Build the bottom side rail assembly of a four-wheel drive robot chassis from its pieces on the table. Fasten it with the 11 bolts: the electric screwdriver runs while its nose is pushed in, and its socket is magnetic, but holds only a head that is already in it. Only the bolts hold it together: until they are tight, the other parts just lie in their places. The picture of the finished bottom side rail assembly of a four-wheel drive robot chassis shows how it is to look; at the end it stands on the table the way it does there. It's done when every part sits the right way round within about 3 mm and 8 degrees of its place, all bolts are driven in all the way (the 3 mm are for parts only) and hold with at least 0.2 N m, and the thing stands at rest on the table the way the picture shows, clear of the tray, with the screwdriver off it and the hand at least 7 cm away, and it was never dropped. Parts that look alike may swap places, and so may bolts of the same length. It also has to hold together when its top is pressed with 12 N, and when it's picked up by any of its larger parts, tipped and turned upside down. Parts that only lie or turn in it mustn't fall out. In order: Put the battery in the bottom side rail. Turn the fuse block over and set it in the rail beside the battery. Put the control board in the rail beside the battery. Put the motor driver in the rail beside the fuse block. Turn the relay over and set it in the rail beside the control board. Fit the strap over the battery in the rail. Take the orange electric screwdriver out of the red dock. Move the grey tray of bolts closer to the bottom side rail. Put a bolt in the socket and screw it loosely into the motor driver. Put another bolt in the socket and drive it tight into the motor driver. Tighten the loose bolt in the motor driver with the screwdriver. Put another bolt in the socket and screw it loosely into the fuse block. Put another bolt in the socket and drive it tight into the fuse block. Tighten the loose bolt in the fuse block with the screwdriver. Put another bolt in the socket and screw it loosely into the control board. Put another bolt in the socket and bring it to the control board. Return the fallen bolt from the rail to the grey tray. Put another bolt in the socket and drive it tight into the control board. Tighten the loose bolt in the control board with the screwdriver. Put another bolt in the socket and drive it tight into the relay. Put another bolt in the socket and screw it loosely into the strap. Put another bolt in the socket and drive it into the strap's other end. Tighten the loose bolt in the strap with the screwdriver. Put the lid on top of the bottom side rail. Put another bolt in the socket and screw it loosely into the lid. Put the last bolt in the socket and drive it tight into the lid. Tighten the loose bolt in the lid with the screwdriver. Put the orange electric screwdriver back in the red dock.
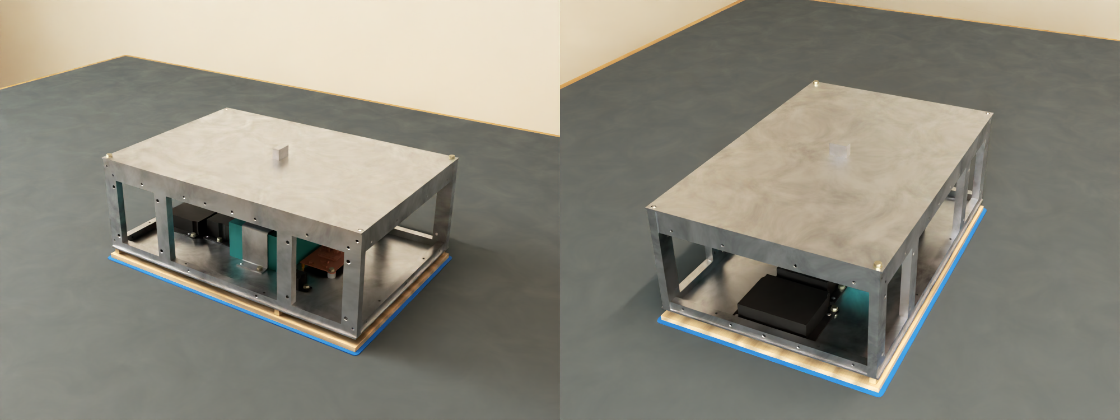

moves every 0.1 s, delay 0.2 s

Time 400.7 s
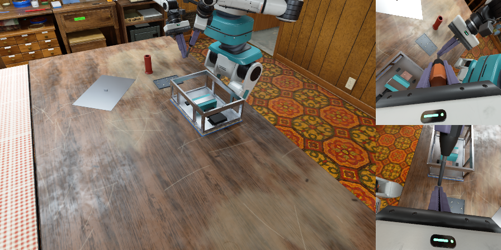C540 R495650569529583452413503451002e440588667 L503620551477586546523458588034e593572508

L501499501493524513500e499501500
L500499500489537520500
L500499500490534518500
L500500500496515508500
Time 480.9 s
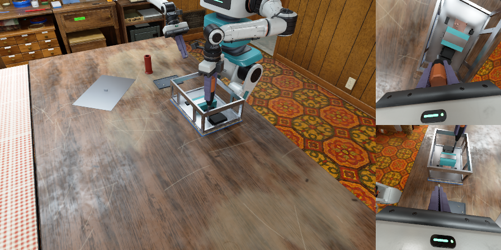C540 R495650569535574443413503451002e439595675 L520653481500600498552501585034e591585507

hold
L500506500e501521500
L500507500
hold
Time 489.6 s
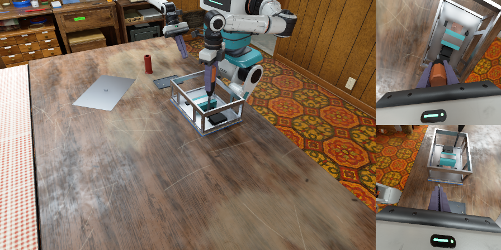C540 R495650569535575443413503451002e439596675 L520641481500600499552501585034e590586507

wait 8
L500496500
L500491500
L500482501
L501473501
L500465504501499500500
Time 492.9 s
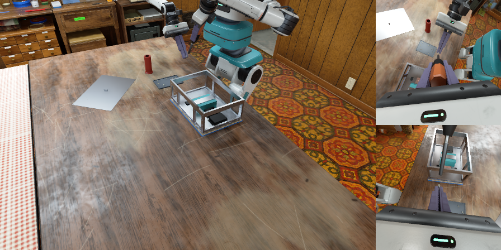C540 R495650569535575443413503451002e439596675 L506614547477585547555472579034e591584507

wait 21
L500499500500501501500
L499501502500503502500
L499504504499507504500
L497508507497512507500
L496510509496515509500
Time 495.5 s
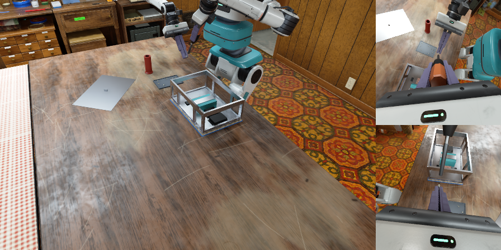C540 R495650569535575443413503451002e439596675 L505615547477585547558473577034e591585507

L496509508496513508500
L497505505497509505500
R500499500 L499502502499505502500
hold
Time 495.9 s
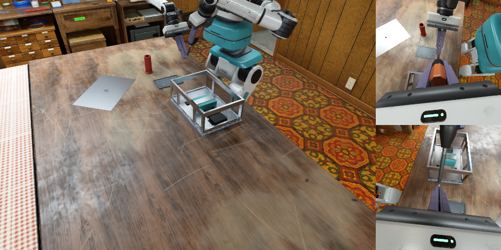C540 R495650569535575443413503451002e439596675 L504619551476585547574485565034e590587507

hold
hold
hold
hold
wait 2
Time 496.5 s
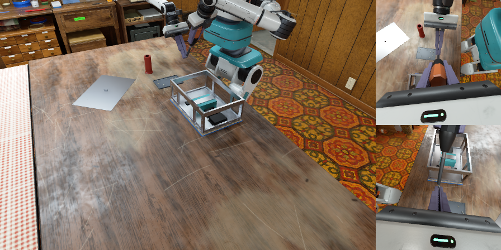C540 R495650569535575443413503451002e439596675 L504619551477585548576485563034e590588507

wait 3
L500499500
L498500501
L497501501500498500500
L498502501502492496500
L499501500503491495500
L500500500498507504500
L501500501495519511500
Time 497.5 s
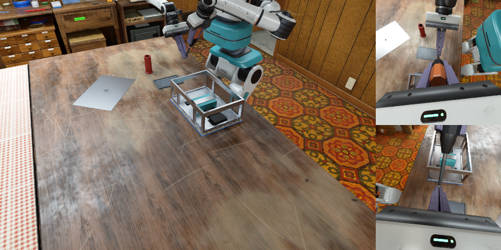C540 R495650569534575443413503451002e439596675 L503620551476585547572483567034e589588507

L501500501500502501500e501498500
L501500501505484491500
L500499502500499499500
L499500503496516509500
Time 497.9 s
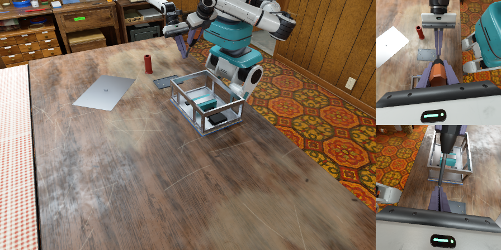C540 R495650569534575443413503451002e439596675 L503620551476585548575485565034e590587507

L499500502500501500500
L499500501505484492500
L499500501501499500500
L500499501496516509500
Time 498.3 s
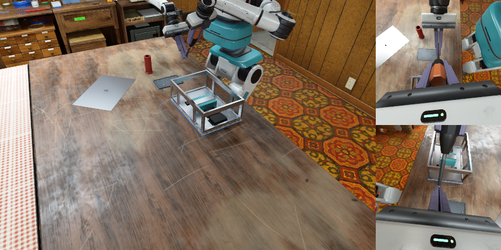C540 R495651569534575443413503451002e439596675 L503620552477585547578487562034e589588507

L500499501500500501500
L500499500507476487500
L500499500511464480500e503492500
L500500500510466482500
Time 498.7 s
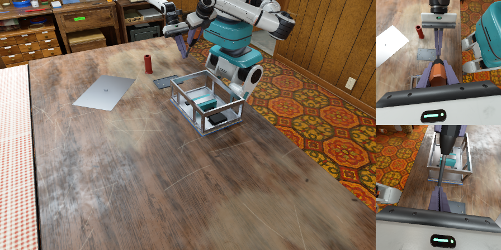C540 R495650569534575443413503451002e439596675 L503620552477585547577487562034e589588507

L500500500504485492500
L499500500499503502500
L499499500498506504500
hold
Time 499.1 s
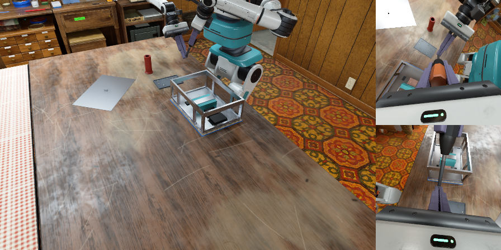C540 R495650569534575443413503451002e439595675 L503621552477585548541464584034e590586507

L500499500
hold
hold
hold
hold
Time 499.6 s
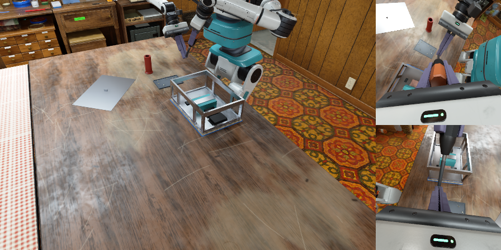C540 R495650569534575443413503451002e439595675 L503621552477585547546467582034e590586507

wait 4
R501500500499499500514
R501500500499499500508
R500500500500500500500
hold
hold
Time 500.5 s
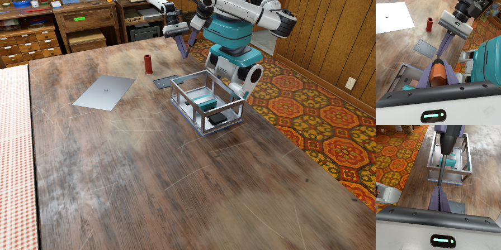C540 R495650569535574443413503451010e439595675 L503621552477585547546467582034e590586507

hold
hold
hold
hold
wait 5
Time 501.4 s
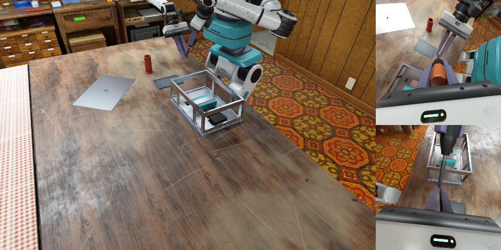C540 R495650569535574443413503451010e439595675 L503621552476585547546467582034e590586507

hold
hold
hold
hold
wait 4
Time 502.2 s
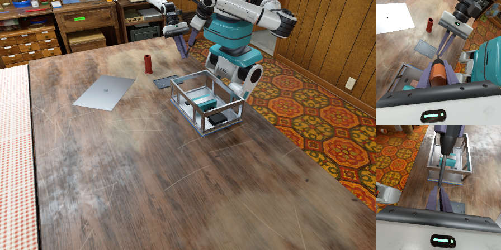C540 R495650569535574443413503451010e439595675 L503621552476585547546467582034e590586507

hold
hold
hold
hold
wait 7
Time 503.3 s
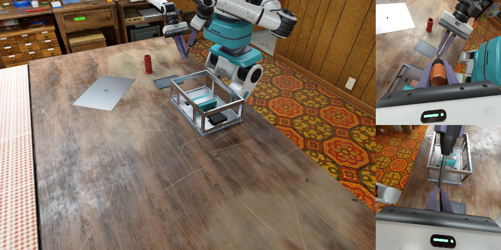C540 R495650569535574443413503451010e439595675 L503621552476585547546467582034e590586507

hold
hold
hold
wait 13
R500499501 L501498499
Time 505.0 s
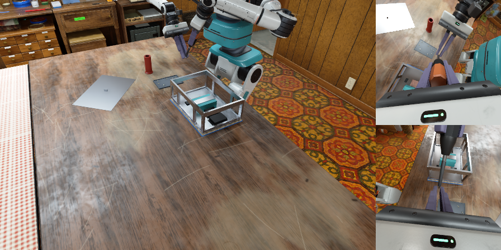C540 R495650569535574443413503451010e439595675 L503621552476585547546467582034e590586507

R499497502 L502494497
R497496503 L504490491499501500500
R493496503503500502500 L506492479496501498500
R489500500507499505500 L508495467493501497500
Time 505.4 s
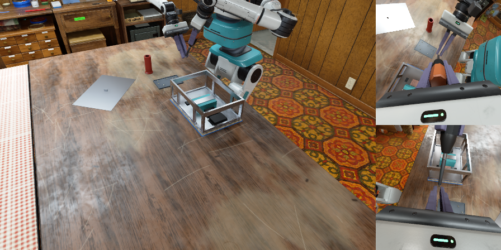C540 R495650569535574443413503451010e439595675 L503619551477585547547467582034e590586507

R485510491510498508500 L511498456490502496500
R483521486514498510500 L512500449488502495500
R481528486519498513500 L512500447487502495500
R481532491523497516500 L513501447487502495500
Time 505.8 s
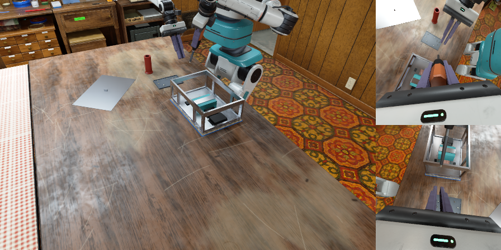C540 R488654566527585455414501449010e440591666 L508618532483592535547476585034e590583507

R486534500525496518500 L514502448487503495500
R490534508525497518500 L514503448487503494500e498491501
R495530514523497515500 L513501447486502494500
R499524517519497513500 L511501449487502495500e497488502
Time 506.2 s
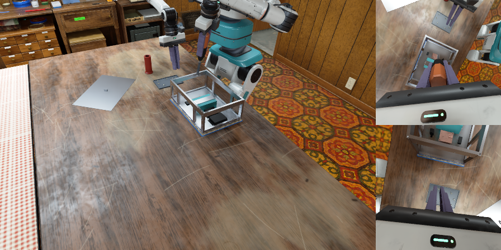C540 R482666565509599486416500445010e446588646 L513619512490597520549487586034e589581507

R501518517515498510500 L509508455489502495500
R502512514511499507500 L507516464491502496500
R502507510507499504500 L504528480494501498500e504506499
R501504507504499503500 L501536493
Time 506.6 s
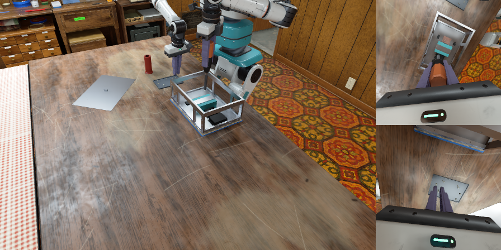C540 R482676572491599515418501442010e457589628 L518623490499600502551498586034e588578508

L500538499
R500500501500500500500 L500537500
L500534501
L500528501
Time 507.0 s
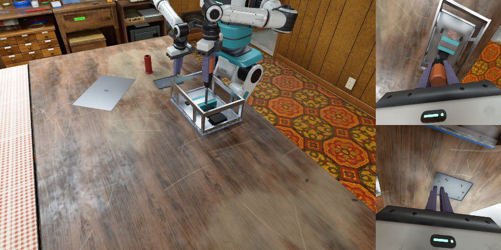C540 R482677574488598518419501442010e458589627 L518640488500600500551500586034e590583507

R500500500 L500518500
L500510500
hold
hold
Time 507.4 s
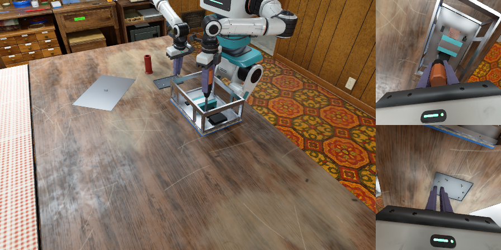C540 R482677574489598518419501442010e458589627 L518649488500600500551500586034e591587507

hold
hold
hold
hold
hold
L500499500
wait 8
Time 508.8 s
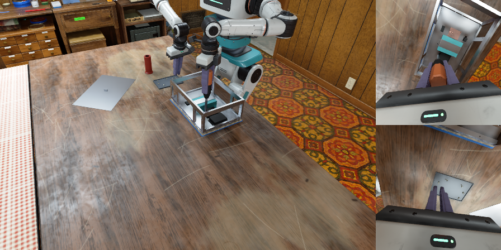C540 R482678574489598518419501442010e458589627 L518649488500600500551500586034e591587507

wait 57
R500501500 L501499501
R500502501 L502501501
R500504501 L502502500
R499506501e501499499 L501502499
R499508501 L500500500
R499510502 L500499501
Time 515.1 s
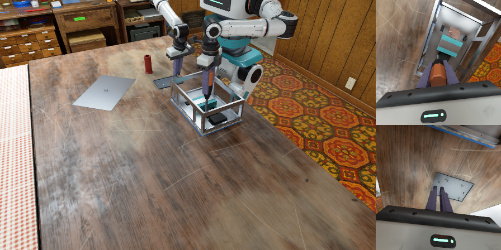C540 R482679574489598518419501442010e458590627 L518650488500600500551500586034e592587507

R500511503 L500499501
R499509502 L500499500
R499506501 L500499499
R499504501
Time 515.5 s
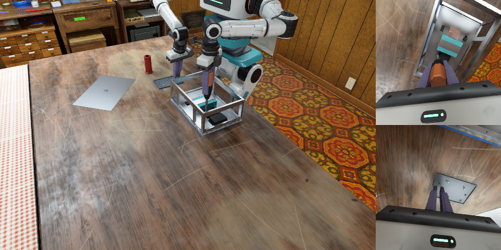C540 R482683575489598518419501442010e458591627 L518651488500600500551500586034e592587507

R500503501 L501499500
R500503500
R500503500
R499503500 L500498501
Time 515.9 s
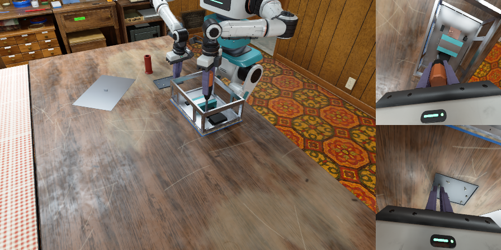C540 R481685575489598518419501442010e458592627 L519651488499600500551500586034e592587507

R499503501 L500499501
R500503501
R500503501 L499500500
L500500500
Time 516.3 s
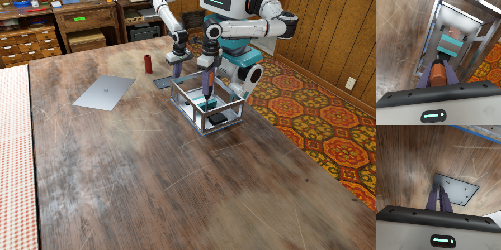C540 R481687575489598518419501442010e458593627 L519651488499600500551500586034e592587507

R500502501
hold
L500499500
hold
hold
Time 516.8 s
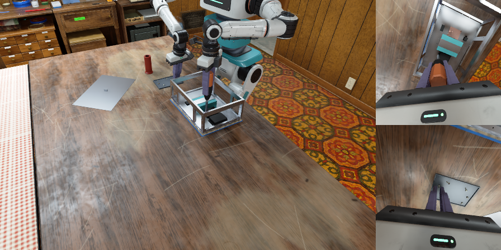C540 R481687575489598518419501442010e458593627 L519651488499600500551500586034e592587507

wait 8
L500500500
L499503501
L499504501
L500505500
L500505500
hold
L500504500
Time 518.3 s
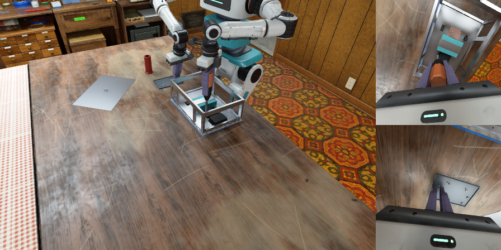C540 R481687576489598518419501442010e458593627 L518652488500600500551500586034e592588507

hold
hold
hold
hold
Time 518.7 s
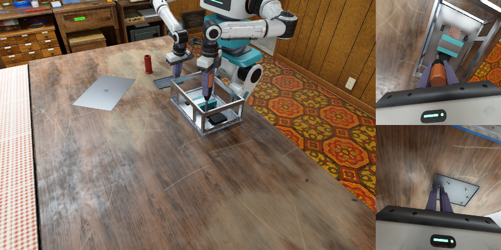C540 R481687576489598518419501442010e458593627 L518652488500600500551500586034e592588507

hold
hold
hold
hold
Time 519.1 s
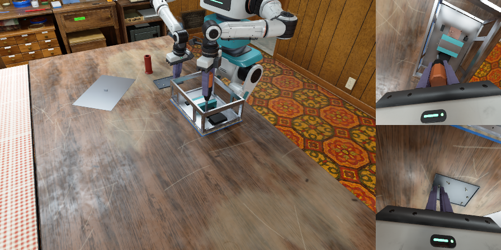C540 R481687576489598518419501442010e458593627 L518652488500600500551500586034e592588507

hold
hold
hold
hold
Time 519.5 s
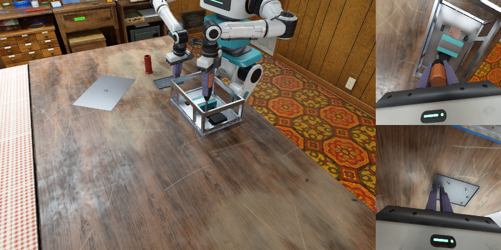C540 R481687576489598518419501442010e458593627 L518652488500600500551500586034e592588507

hold
hold
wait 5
R500502500500499500491
L500500500
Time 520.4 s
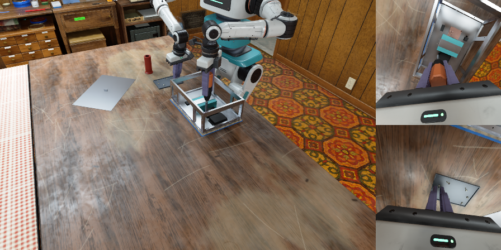C540 R481687576489598518419501442010e458593627 L518652488500600500551500586034e592588507

L501496500
L501492500
R499502500500500501500 L500486500
L500480500
